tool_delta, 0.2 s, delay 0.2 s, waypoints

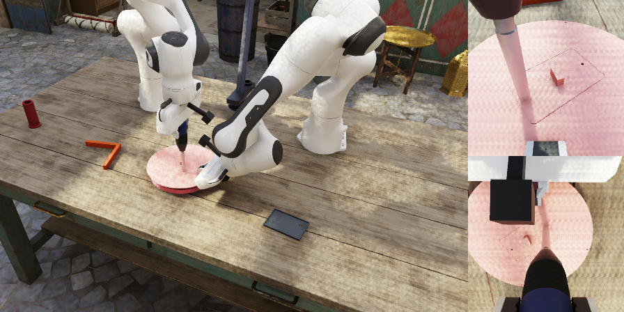R -148 645 1010, 0 100 0, -40 0 -92, 37. L -88 790 1007, -79 50 35, 40 0 91, 0. Camera 1603, 1 59 81, 100 -2 0

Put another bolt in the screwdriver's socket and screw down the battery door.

R500500504499502501464 L498500501500500500502
